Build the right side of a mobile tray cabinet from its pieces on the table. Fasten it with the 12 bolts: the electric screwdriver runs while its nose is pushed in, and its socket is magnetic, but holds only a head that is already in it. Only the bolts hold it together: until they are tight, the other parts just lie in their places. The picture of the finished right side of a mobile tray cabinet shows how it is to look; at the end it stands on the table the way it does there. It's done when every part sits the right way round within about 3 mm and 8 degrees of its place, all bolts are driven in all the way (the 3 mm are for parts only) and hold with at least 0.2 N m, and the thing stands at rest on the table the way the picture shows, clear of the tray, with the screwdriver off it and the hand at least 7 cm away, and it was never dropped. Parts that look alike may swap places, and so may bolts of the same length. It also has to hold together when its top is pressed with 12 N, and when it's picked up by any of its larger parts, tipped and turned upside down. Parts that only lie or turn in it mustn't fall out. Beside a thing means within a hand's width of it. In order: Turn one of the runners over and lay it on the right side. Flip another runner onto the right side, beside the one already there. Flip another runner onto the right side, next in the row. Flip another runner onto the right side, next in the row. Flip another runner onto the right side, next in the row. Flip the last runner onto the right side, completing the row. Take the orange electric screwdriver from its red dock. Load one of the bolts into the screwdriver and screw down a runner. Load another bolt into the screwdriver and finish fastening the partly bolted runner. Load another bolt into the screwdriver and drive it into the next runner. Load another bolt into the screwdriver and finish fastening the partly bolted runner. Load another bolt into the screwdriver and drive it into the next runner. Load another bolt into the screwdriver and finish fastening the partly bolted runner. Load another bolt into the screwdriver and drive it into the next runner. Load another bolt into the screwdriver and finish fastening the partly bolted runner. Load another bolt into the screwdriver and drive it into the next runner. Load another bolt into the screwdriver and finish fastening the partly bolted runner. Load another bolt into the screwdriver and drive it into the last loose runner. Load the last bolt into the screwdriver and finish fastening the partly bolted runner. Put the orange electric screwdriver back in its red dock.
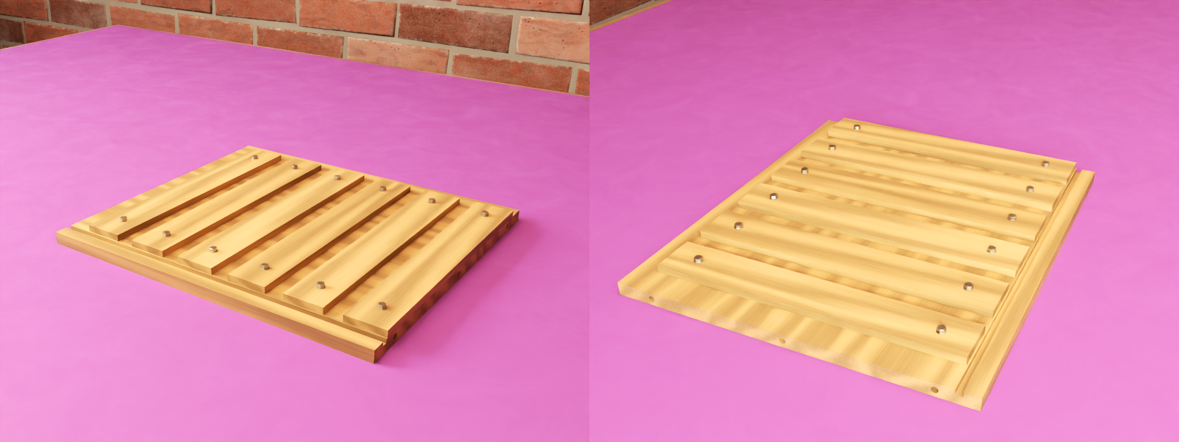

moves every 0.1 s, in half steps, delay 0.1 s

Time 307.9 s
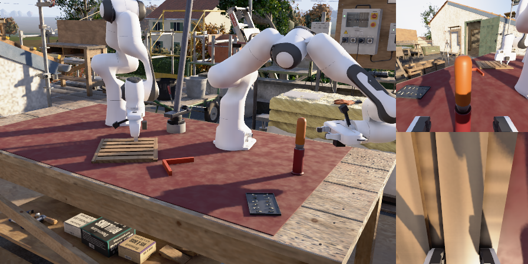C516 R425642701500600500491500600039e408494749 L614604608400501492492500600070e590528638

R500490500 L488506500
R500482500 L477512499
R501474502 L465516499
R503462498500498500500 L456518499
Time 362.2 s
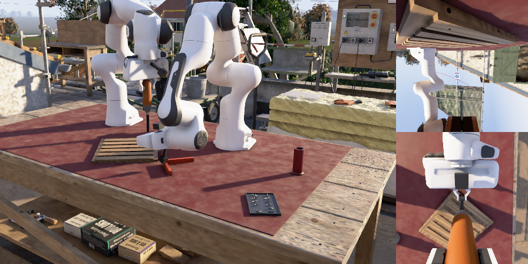C516 R448569632499600500431500428034e406497743 L448615633428514568432500427002e510500644

R498508501500498500500
R500504500500484500500 L500496500500500500500
R500500500500472500500
R500500500500480500500
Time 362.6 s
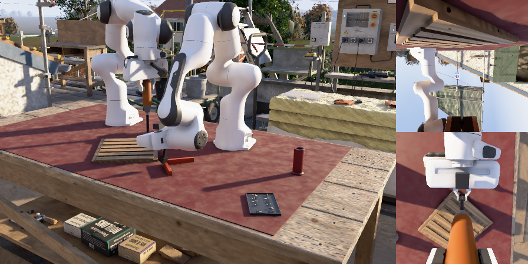C516 R448569632500600500435500424034e406497743 L448615633428515568431500427002e510500644

hold
hold
hold
hold
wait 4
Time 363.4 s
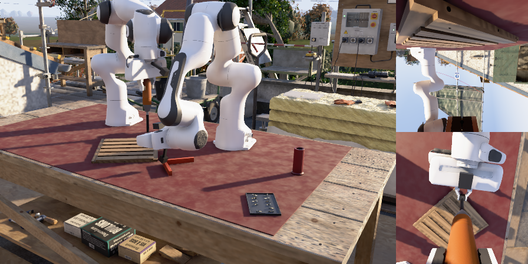C516 R448569632499600500442500419034e406497743 L448615633428515568432500427001e511500644

hold
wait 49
L500498500500500500514
L500498500500500500508
hold
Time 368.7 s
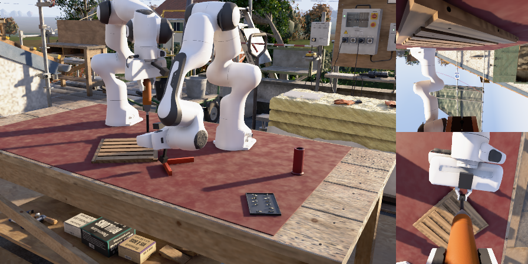C516 R448569632500600500442500419034e406497743 L448615633428515568432500427002e511500644

hold
hold
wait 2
R500486500 L503500498500500500497
R500476500 L506500494500500500507
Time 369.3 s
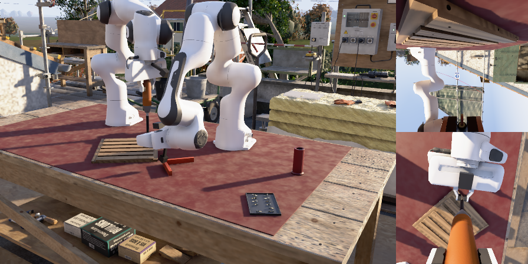C516 R448569632499600500442500419034e406497743 L448615633428515568431500427010e511500644

R500474500 L513500486
R502482503 L519498480499500498515
R500496512500500500500 L528496473498498497500
R498500522 L536498466494496494489
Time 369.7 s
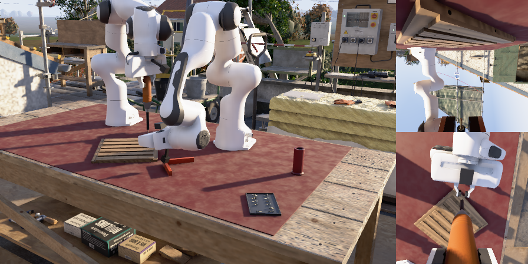C516 R448566633500600500442500419034e405496744 L450615630428515568432500427021e512499644

R496502534500502500500 L543502458490492490500
R495506549500504500500 L547504453487490485500
R493510566500504500500 L552506450484488479500
R491516578500504500500 L554508449482486476500
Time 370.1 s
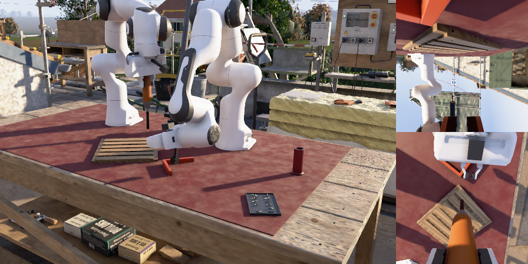C516 R447567640500600500440500420034e403492750 L459615622426525562436500424010e516497645

R489520586500504500500 L556510448481484474500
R491524590503504501500 L559512446480484472500
R492524592503506501500 L560514443481484470500
R493526593502506499500 L561514441481484470500
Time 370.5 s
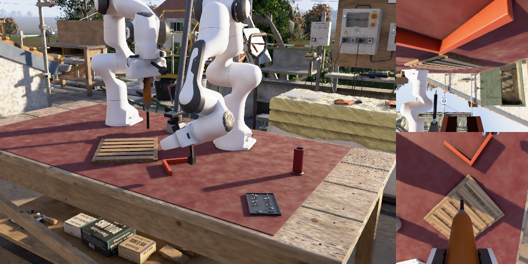C516 R445571657500600499438499422034e399485763 L471617610426546549445500417010e520493650

R492526596500506500500 L562514440483484470500
R492528601 L565512436482484469500
R493526598503504501500 L568514434484484468500
R492526592502506499500 L572514432484484468500
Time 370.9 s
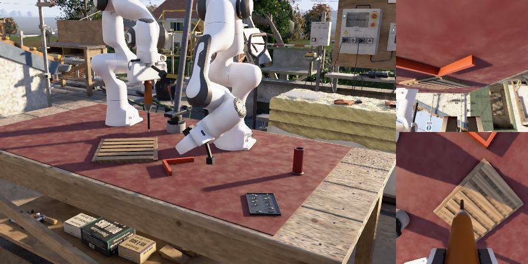C516 R443578678500600499435499424034e393481777 L485620597434567534455501411010e523490653

R492528580 L574516431484482468500
R493530568501504502500 L574514428487482468500
R494528554 L577516429489484467500
R495526540 L581518427489486467500
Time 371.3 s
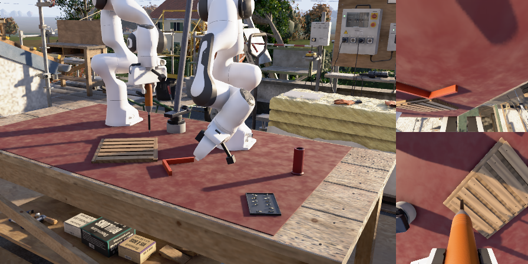C516 R442584695500600499432499427034e389480789 L500622583447583519467501406010e524491652

R497524523502502499500 L581516427490486469500e483520473
R500520512 L584516425491486471500
R500514504 L581516424493486472500
R500508500 L581516427494486473500
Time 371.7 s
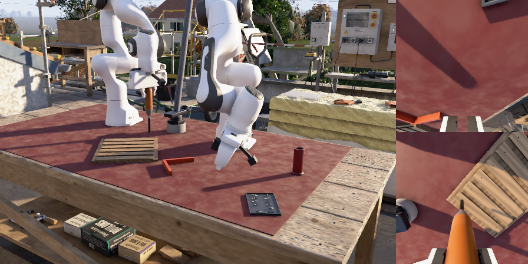C516 R441590701500600500431500428034e389480791 L518626567465593509477500403010e521495646

L579516428495488475500
L580514425493490476500
L580514425494490478500
L578514426495490480500
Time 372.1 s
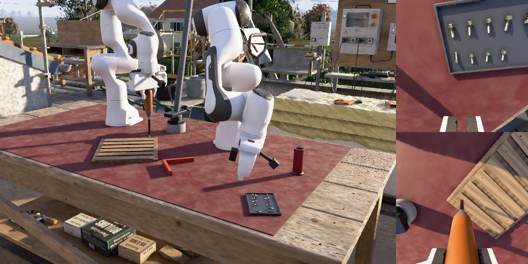C516 R441591701500600500431500428034e389480790 L535629551482598503486501401010e519502637

L574520431497492483500
L566524438498494485500
L554526449498494488500
L542526460497496490500
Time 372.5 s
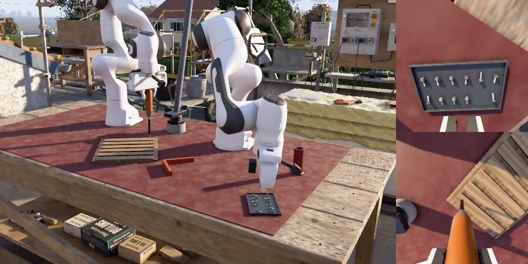C516 R441591701500600500431500428034e389480790 L551632537495600501492501400010e519513627

L528524473497498495500
L516524484498498497500
L505518493
L502512499
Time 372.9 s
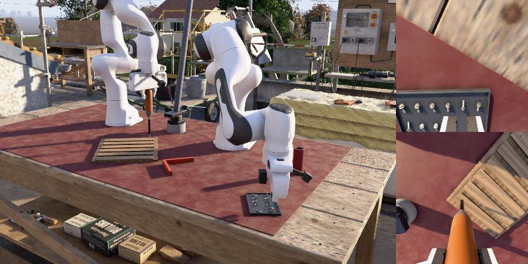C516 R441591701500600500431500428034e389480790 L558637530500600500495500400010e520520622

L502504499
hold
hold
hold
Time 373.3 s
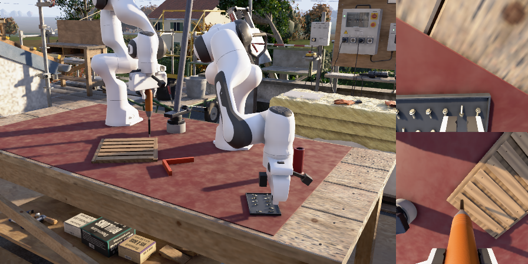C516 R441591701500600500431500428034e389480790 L558639530500600500495500400010e520522621

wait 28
R500500500 L500504500
R498502501 L500506500
R497504504 L500512500500498500500
R497506504 L500514500500496500500
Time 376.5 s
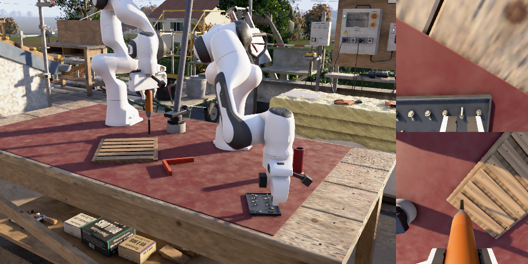C516 R441592702500600500431500428034e389480790 L558639530500600500495500400010e520522621

R497506502 L499518503
R497508502 L500516500500498500500
R498508501 L499514498
R498508501 L500510500
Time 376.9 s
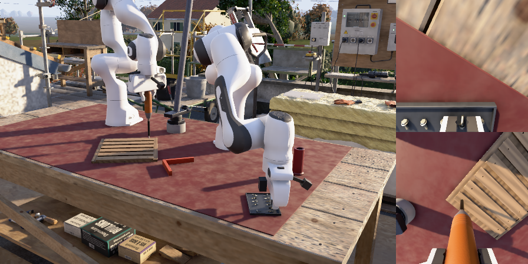C516 R440593702500600500431500428034e389480789 L558643530500600500497500400010e520524620

R500506500 L498506501
R500506500 L500504500
hold
R498506501
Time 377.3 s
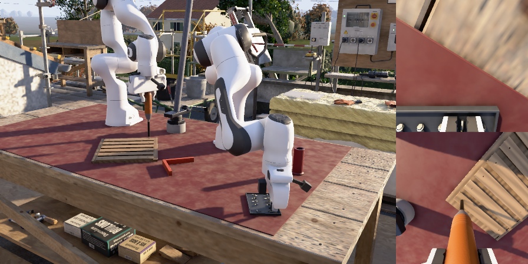C516 R440594702500600500431500428034e390480788 L558644530500600500497500400010e520525619

hold
hold
hold
hold
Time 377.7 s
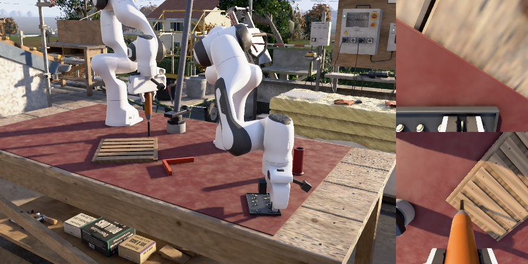C516 R440595702500600500431500428034e390480788 L558644530500600500497500400010e520525619

R499506503
hold
hold
hold
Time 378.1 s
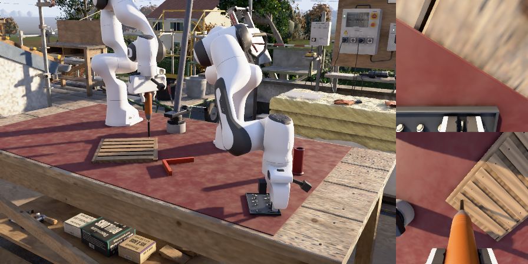C516 R440595702500600499431500428034e390480788 L558644530500600500497500400010e520525619

hold
hold
hold
hold
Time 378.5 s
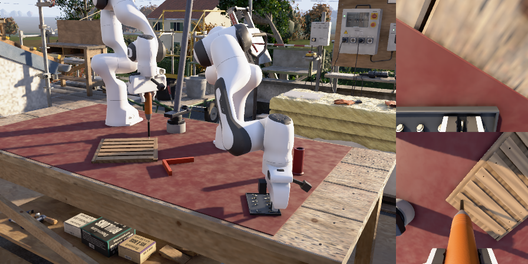C516 R440595702500600500431500428034e390480788 L558644530500600500497500400010e520525619

hold
hold
hold
hold
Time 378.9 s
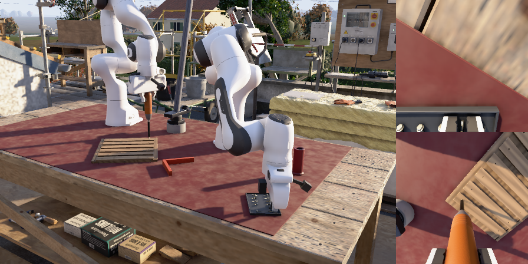C516 R440595702500600499431500428034e390480788 L558644530500600500497500400010e520525619

R496504505
R494502506
hold
hold
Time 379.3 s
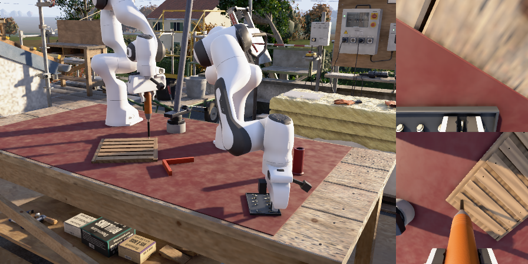C516 R440594702501600499431500428034e389480789 L558644530500600500497500400010e520525619

R497504499
R499504498
R502504499
R504504503
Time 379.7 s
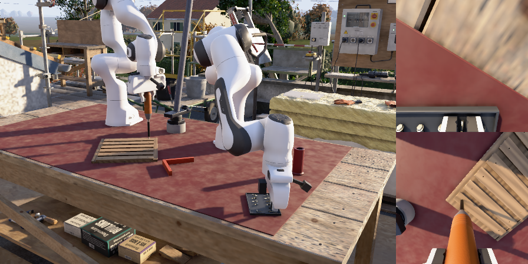C516 R440594702501600500431500428034e389480789 L558644530500600500497500400010e520525619

R502504503
R500502504
R498502505
R497504506
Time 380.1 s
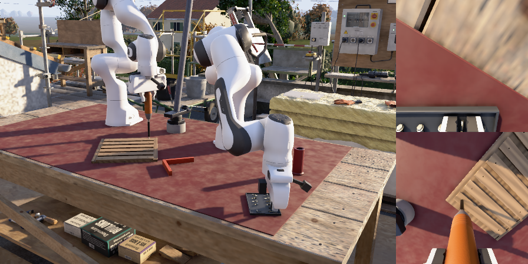C516 R440594703500600499431499428034e390480789 L558644530500600500497500400010e520525619

R495504503
hold
R499502498
hold
